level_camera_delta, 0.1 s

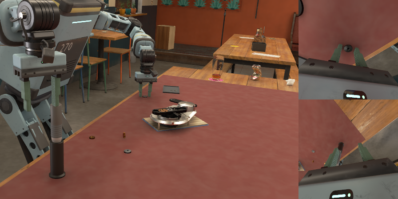R -244 269 808, 0 100 1, -75 1 -66, 60. L 9 516 1804, 0 100 0, -96 0 -29, 38. Base. Camera 532, 2 29 96, 100 -6 0

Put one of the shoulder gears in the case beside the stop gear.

L500500500500500500481
